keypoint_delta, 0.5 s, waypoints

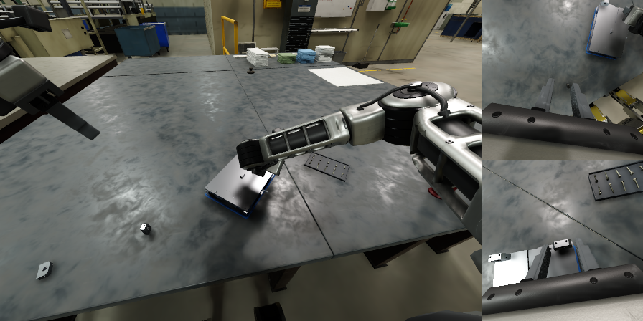R 101 402 421, 37 71 60, 85 0 -53, 44. L -286 163 266, 18 94 29, 85 0 -53, 30. Base. Head -10 42. Camera 457, 0 67 74, 100 0 0

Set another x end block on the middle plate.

R497478494501502499500502498 L512539497501504472489511469 B500500500
